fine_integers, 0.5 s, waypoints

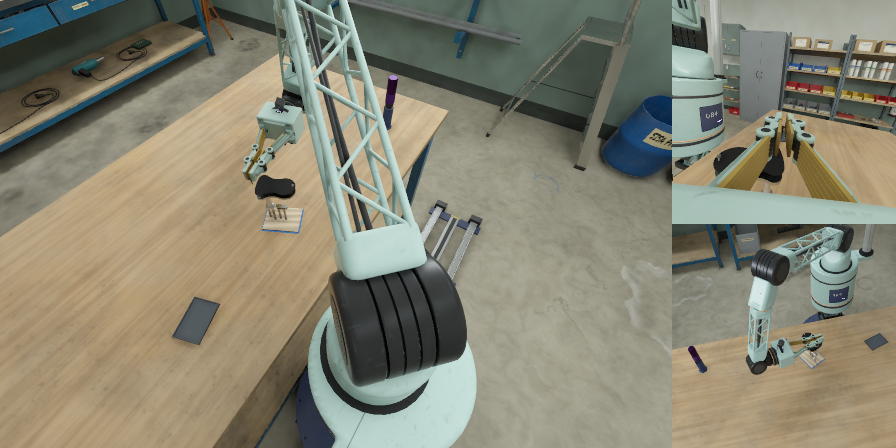R 536 -237 228, -24 97 -7, 97 24 -1, 6. Base. Camera 19 149 825, 31 -49 -82, -84 -54 0
53586,-23656,22845,-10792,-13635,-9862,601,0,0,0

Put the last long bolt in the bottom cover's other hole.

53872,-26410,21430,-10902,-12263,-11429,502,-1,2,0
